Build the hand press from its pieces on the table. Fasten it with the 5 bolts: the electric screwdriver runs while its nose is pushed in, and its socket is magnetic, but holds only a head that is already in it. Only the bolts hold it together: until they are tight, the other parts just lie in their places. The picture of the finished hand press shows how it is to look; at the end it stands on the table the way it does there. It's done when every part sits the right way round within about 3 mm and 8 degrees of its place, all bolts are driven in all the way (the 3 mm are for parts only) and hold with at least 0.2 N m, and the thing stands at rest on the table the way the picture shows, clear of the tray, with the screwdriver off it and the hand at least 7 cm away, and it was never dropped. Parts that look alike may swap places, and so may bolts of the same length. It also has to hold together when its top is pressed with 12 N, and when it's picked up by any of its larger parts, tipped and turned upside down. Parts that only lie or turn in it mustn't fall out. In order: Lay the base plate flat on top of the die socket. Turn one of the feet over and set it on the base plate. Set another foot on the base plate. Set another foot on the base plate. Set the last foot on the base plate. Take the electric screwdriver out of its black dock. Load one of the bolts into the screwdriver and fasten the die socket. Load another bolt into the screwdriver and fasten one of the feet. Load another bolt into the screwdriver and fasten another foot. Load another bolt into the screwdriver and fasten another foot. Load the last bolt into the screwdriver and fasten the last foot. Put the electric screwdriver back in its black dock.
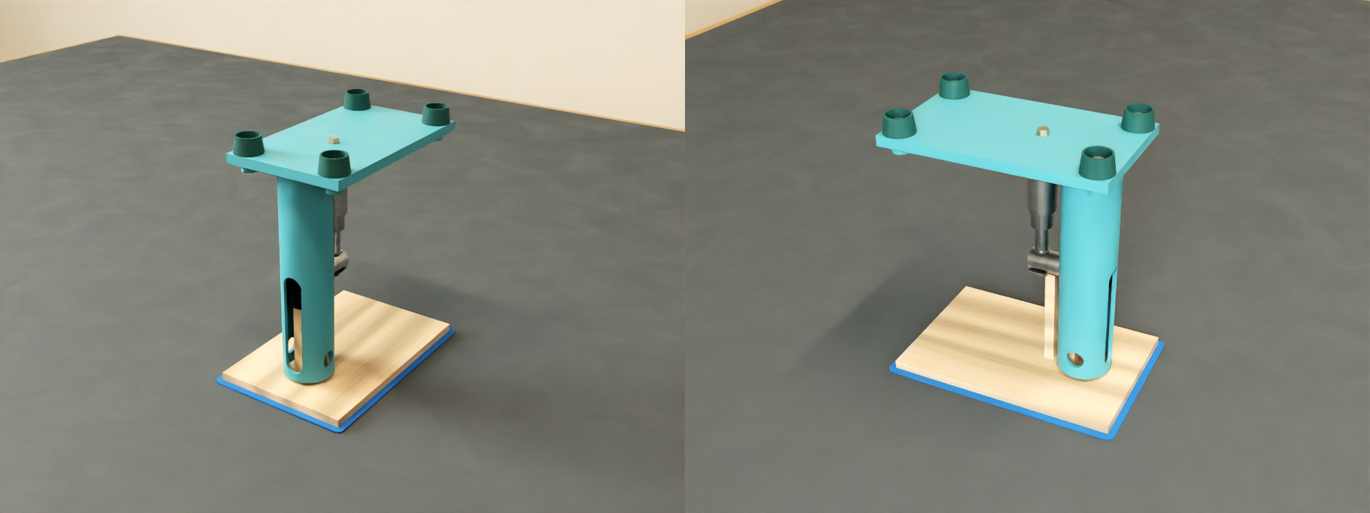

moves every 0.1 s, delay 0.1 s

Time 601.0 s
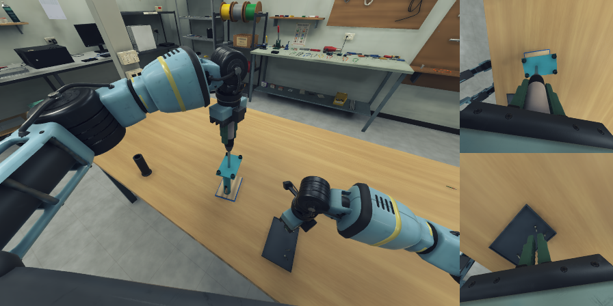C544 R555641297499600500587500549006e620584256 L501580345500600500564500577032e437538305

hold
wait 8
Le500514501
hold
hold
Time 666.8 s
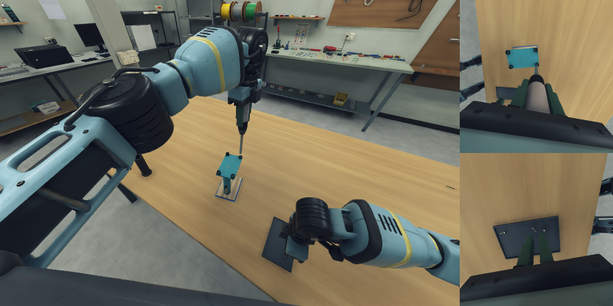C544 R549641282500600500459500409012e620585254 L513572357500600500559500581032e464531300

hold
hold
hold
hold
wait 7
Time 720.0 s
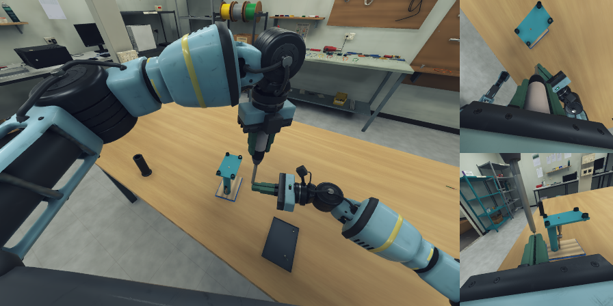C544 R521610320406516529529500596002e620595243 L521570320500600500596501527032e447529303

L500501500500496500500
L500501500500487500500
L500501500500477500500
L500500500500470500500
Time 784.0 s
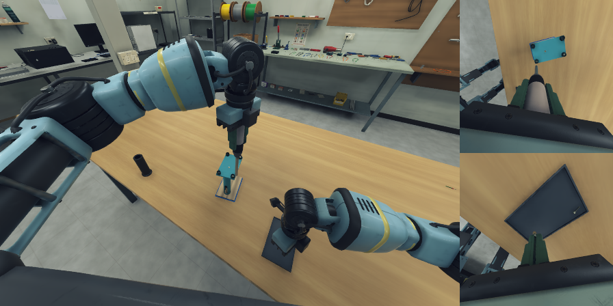C544 R546639282500599488579507561002e617581260 L510572329501600500576499565032e439534305

R485482526515490520500 L520491484500523500500e515485497
R484481528516490521500 L519493485500522500500
R484482529516489521500 L517496487500519500500
R484483529516489521500 L512498490499515500500
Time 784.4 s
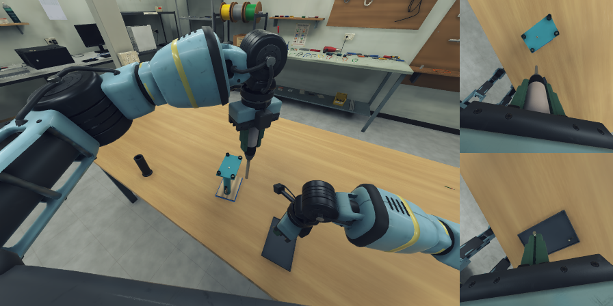C544 R539632295470595508565513575002e624579255 L518571324500600500593499537032e445531304

R484480529516489521500 L508497493500510500500
R483479528516489521500 L504498496500506500500
R483480527516489522500 L502499498
R483480527516489521500
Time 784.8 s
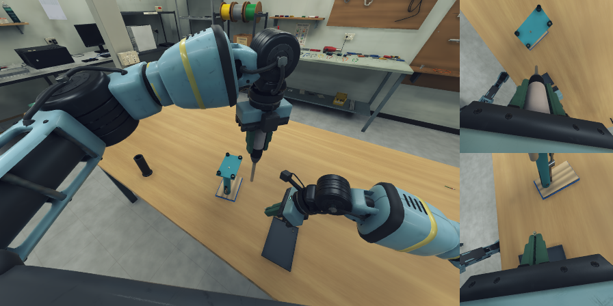C544 R532623307440577522547511588002e627579250 L520570322500600500596500527032e447531304

R484481525515490520500
R485482522513491518500
R488485518511493515500
R489487514509495511500
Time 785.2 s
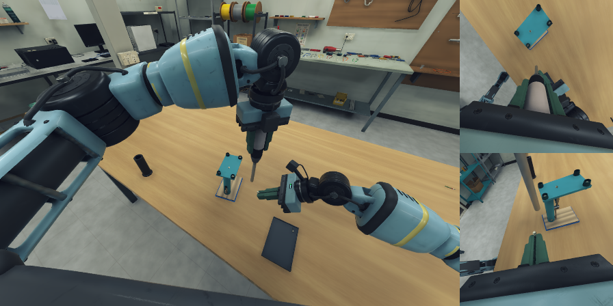C544 R526615317420554526533504594002e625583249 L520570322500600500596500527032e447531304

R491490510506496507500
R492493507503498505500
R495496503
R497498501501500501500
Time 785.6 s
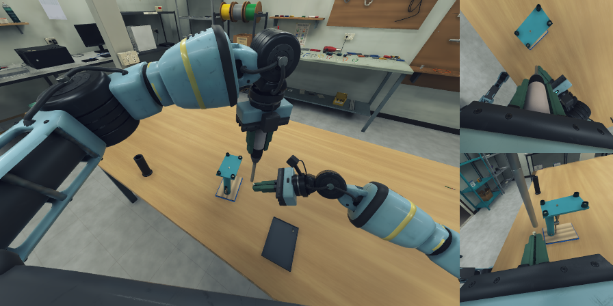C544 R522611320415545526529500596002e623586250 L520570322500600500596500527032e447531304

hold
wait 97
L501499499
L502500497
L502501496
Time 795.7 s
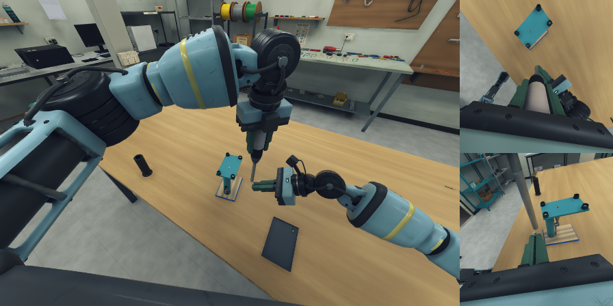C544 R522611321415545526529500596002e623586250 L521570321500600500596500527032e447531304

L502502497
L501501498
L500501499
L500501500
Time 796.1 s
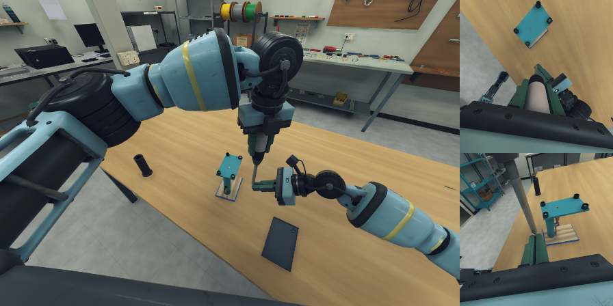C544 R522611321415545526529500596002e623586250 L521571320500600500596500527032e447532304

L500501500500498500500
L500501500500489500500
L500501500500480500500
L500501500500472500500
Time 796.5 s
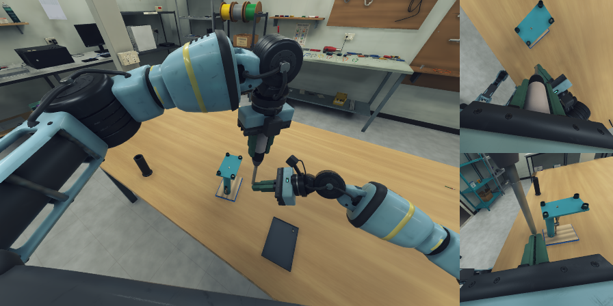C544 R522612321415545526529500596002e622586250 L521572320500600500593500537032e447532304

L500500500500467500500
L500500500500465500500
L500500500500464500500
L500500500500463500500
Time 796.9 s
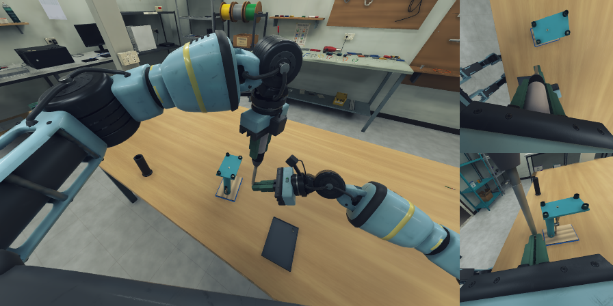C544 R522611321415545526529500596000e623586250 L521572320500600500564500577032e447531304

L500500500500464500500
L500500500500464500500
L500501500500470500500
R500499500500500500500 L500500500500490500500
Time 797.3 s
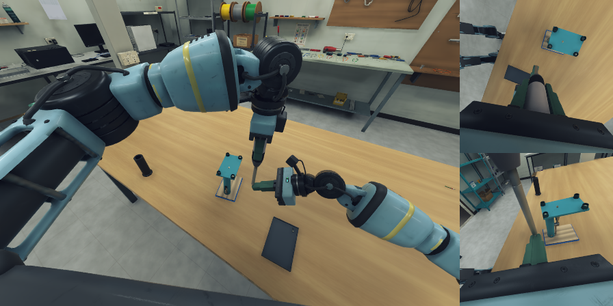C544 R522611321415545526529500596000e622586250 L521572320500600500515500599032e447530304

L500500499500509500500
L500500499500515500500
L500500500500512500500
L500500500
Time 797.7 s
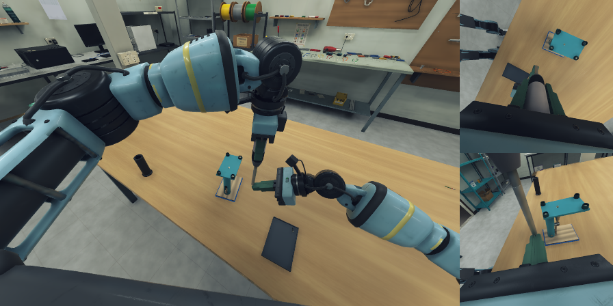C544 R522611321415545526529500596000e622586251 L521572320500600500524500597032e447531304

hold
hold
hold
Le501509502
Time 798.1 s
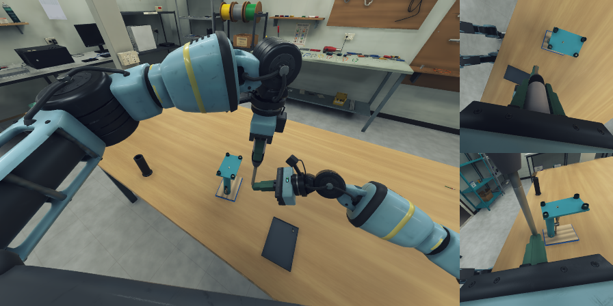C544 R522611321415545526529500596000e623586251 L521573320500600501526499596032e447531304

hold
hold
hold
L500501499
